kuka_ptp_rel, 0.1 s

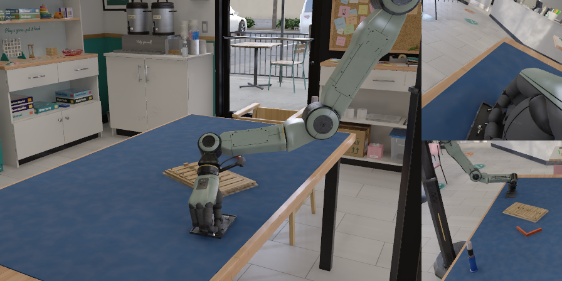R joints 10 21 61 43 -81 -72, 594 69 1, -18 17 -97, 50 86 6, 0, tips 22 47 129, 25 67 131, 8 53 89, -13 49 80. Torso joints 705. Base. Camera 757 1294 637, -12 -95 -28, -99 12 -1

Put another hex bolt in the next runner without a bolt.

PTP_REL {A1 0.01, A2 -0.04, A3 0.09, A4 0.00, A5 -0.03, A6 0.02}
SET_middle({middle_x 0.0, middle_y 0.0, middle_z -1.0})
